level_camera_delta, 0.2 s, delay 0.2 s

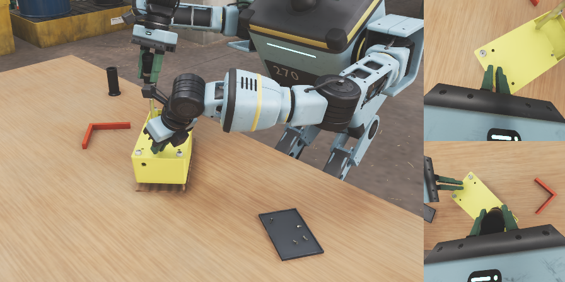R -165 399 1012, -20 94 -27, -81 -1 58, 32. L -130 522 858, -40 83 40, 71 0 70, 8. Base. Camera 656, 0 51 86, 100 0 0

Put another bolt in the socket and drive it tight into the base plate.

R501500503499500500468 L500501500500500500501 B500500500
